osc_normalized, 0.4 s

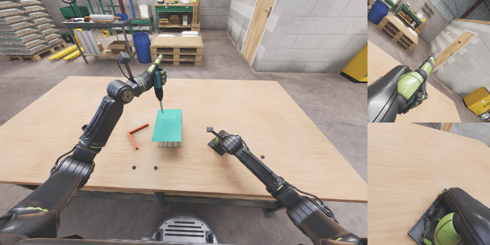R 521 -157 758, 16 30 -94, 88 -48 0, 0, tips 18 36 106, 19 57 108, 6 44 74, -10 41 66, -22 39 59. L 615 68 1115, 30 -94 -13, -95 -31 2, 0, tips 65 -96 80, 23 -35 66, 5 -34 70, -11 -34 72, -28 -40 76. Base. Head 2 47. Camera 103 3 1367, 68 2 -73, 3 -100 0

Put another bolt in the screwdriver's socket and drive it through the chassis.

[-0.003, 0.002, 0.000, 0.000, 0.000, 0.000, 1.00, 0.000, 0.009, -0.008, -0.003, -0.018, -0.011, 0.005, -0.003, -0.008, 0.000, 0.001, -0.006, 0.000, 0.000, 0.000, 0.000, 0.000, 0.000, 0.000, 0.000, 0.000, 1.00, 0.000, 0.000, 0.000, 0.000, 0.000, 0.000, 0.000, 0.000, 0.000, 0.000, 0.000, 0.000, 0.000, 0.000, 0.000, 0.000, 0.000, 0.000, 0.000, 0.000]
